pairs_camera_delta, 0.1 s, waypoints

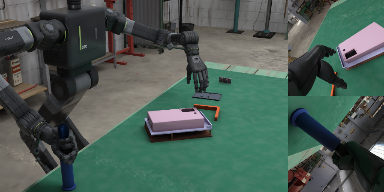R -243 196 1075, 27 46 -84, 95 2 31, 0, tips 16 50 122, 23 59 125, 5 48 123, -10 37 69, -22 36 67. L 226 -47 1597, 1 93 37, -27 -35 90, 96, tips 15 12 123, 22 -105 124, 4 -106 126, -13 -107 122, -28 -102 104. Base. Camera 719, -1 -93 -37

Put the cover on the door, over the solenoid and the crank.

R: position x=+0 y=+5 z=+2 rotation rx=+0.0 ry=-0.6 rz=+0.4 grip=+1 thumb thumb_x=+0 thumb_y=+3 thumb_z=-1 index index_x=-1 index_y=-4 index_z=-1 middle middle_x=+0 middle_y=+1 middle_z=+0 ring ring_x=+0 ring_y=+2 ring_z=-5 little little_x=+0 little_y=+3 little_z=-8 | L: position x=+1 y=+0 z=+1 rotation rx=-0.4 ry=+0.2 rz=+0.2 grip=-1 thumb thumb_x=+0 thumb_y=+0 thumb_z=+0 index index_x=+0 index_y=+0 index_z=+0 middle middle_x=+0 middle_y=+0 middle_z=+0 ring ring_x=+0 ring_y=+0 ring_z=+0 little little_x=-1 little_y=-2 little_z=-1 | base forward=+0 left=-1 turn_left=+0.0
